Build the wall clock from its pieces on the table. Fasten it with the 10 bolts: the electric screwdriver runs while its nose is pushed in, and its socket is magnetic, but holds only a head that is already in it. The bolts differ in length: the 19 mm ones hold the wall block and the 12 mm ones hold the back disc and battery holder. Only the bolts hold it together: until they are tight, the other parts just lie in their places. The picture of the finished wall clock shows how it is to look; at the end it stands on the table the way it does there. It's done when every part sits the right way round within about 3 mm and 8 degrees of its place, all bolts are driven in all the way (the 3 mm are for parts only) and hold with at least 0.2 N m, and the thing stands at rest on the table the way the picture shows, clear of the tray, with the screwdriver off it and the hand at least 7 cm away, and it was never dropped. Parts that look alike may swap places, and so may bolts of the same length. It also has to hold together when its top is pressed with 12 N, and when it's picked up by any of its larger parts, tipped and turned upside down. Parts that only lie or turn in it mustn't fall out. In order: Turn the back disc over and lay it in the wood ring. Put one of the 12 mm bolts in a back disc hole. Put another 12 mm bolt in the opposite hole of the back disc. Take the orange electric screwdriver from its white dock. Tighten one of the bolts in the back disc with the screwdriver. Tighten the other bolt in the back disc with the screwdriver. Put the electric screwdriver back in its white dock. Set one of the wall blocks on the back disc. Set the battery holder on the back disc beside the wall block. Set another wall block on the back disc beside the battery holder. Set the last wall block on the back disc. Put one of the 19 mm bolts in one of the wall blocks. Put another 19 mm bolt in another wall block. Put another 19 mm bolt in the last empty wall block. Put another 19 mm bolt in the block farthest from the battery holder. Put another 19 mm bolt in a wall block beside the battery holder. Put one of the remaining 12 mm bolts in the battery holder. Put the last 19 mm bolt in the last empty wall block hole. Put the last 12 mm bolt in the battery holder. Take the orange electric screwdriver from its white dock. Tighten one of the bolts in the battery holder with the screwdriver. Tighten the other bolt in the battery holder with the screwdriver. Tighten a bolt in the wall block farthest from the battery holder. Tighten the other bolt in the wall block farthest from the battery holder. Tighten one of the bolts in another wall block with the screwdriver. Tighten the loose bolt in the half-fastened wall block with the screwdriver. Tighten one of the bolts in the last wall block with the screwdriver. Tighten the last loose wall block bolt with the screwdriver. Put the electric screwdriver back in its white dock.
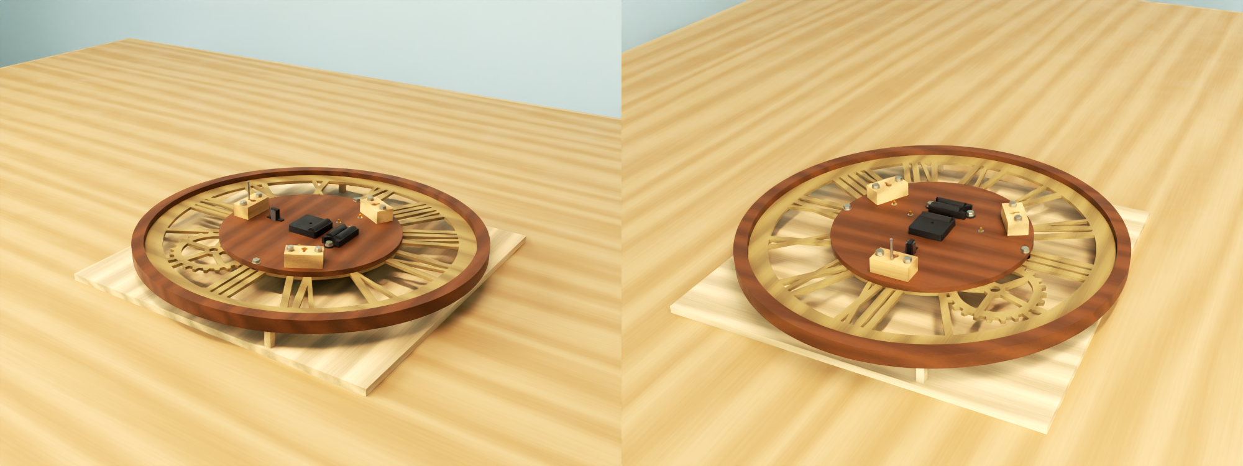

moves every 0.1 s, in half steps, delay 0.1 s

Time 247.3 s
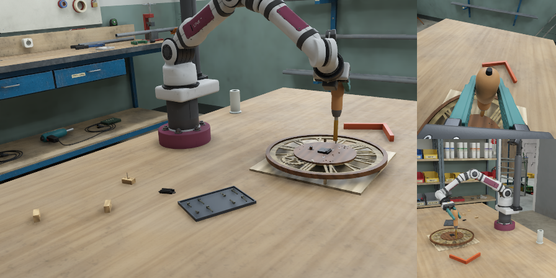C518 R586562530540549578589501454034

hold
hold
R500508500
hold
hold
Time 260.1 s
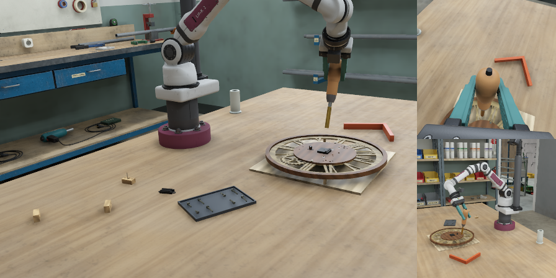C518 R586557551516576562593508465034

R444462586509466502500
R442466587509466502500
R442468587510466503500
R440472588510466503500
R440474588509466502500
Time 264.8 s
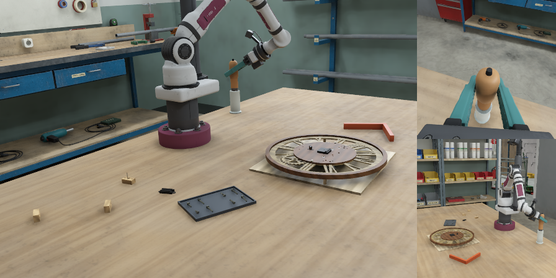C518 R516569656424552539547501588034

hold
R500500500500500500518
hold
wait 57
R500498500
R500484500
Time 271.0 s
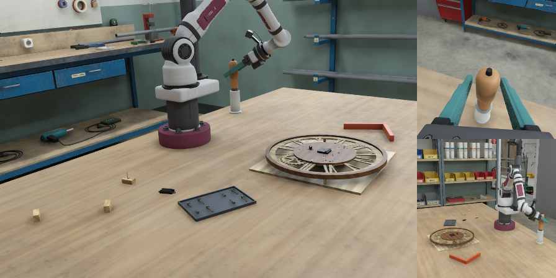C518 R516569656424552539547501588052

R500466500
R500448500
R500436500
R500430497
R502428491
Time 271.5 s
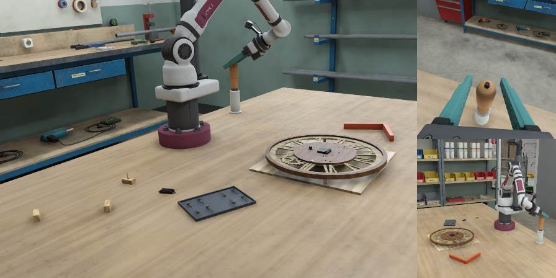C518 R516559656425553539547501588052

R505436465500498503500
R510448434501494506500
R513464413501492506500
R514474403500492503500
R513482398500492503500
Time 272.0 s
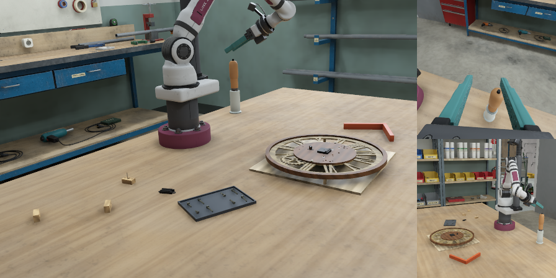C518 R518544644423552538545501589052

R513488395499490504503
R510494395499490504500
R510498392499490504496
R508498391499490504500
R506498394499490504500
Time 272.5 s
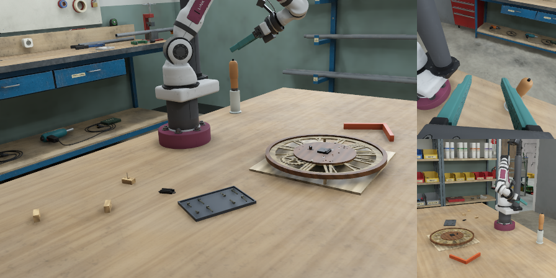C518 R521541617420550534540501592055

R504500396497488503500
R504500396497488503500
R500500395500490503500
R496502397500490503500
R492504396499488504503
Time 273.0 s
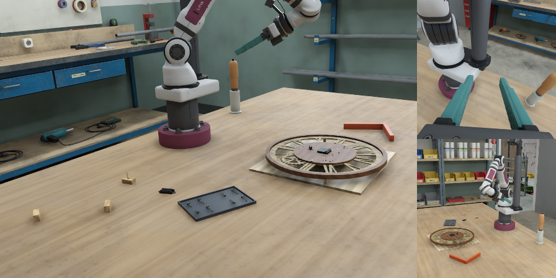C518 R522541590417548529533501594049

R489506393499488504497
R484510392499488504500
R482516395497488503494
R476518396497490503500
R472520395500490503500
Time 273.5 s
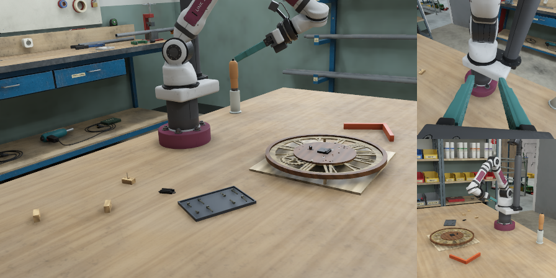C518 R519543563414545522526502597045

R468522400500488503500
R465524403500488503500
R461524405499488504500
R459528405497490503497
R453530408499490502507
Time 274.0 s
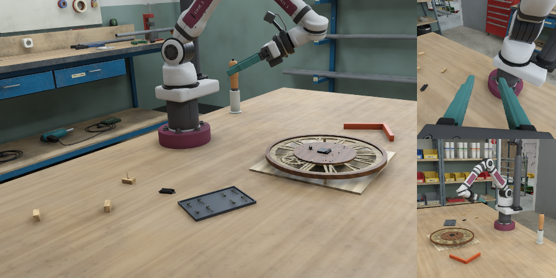C518 R511548537411543516519501598045

R448532409500490503500
R444532414500488503500
R442532419499488502500
R440534421499490502500
R438538424499490502500
